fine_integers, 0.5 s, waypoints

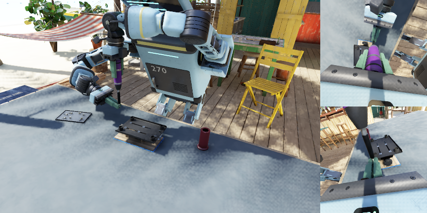R 432 -92 104, 0 96 -29, 100 0 0, 3. L 432 -82 261, 0 0 -100, -100 0 0, 33. Base. Camera 1107 476 566, -78 -40 -47, -47 88 4
43183,-9247,10409,-14244,-14238,-10500,280,43172,-8239,26054,-22192,22225,-47,3338,0,0,0

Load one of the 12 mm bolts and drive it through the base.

43264,-9219,10628,-14179,-14184,-10558,0,43172,-8239,25454,-22134,22239,-90,30,-14,-52,1
